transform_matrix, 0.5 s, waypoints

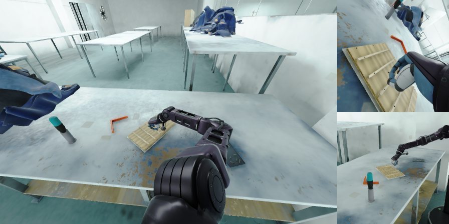R 339 -538 72, 6 -9 -99, 100 1 6, 0, tips 15 32 91, 16 43 92, 5 36 60, -8 34 53, -18 33 48. Base. Head -70 39. Camera 78 -84 640, 26 -73 -63, -94 -33 0
matrix: -0.004 0.998 0.062 0.339 0.996 0.010 -0.085 -0.538 -0.086 0.062 -0.994 0.072; gripper: 0.000; thumb: 0.015 0.032 0.091; index: 0.016 0.043 0.092; middle: 0.005 0.036 0.060; ring: -0.008 0.034 0.053; little: -0.018 0.033 0.048
base: 0.000 0.000 0.000
head: -1.230 0.682

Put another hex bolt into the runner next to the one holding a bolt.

matrix: -0.208 0.954 0.217 0.388 0.767 0.296 -0.570 -0.608 -0.608 0.048 -0.793 0.075; thumb: 0.015 0.033 0.090; index: 0.016 0.041 0.091; middle: 0.005 0.036 0.059; little: -0.017 0.033 0.049
head: -1.228 0.682
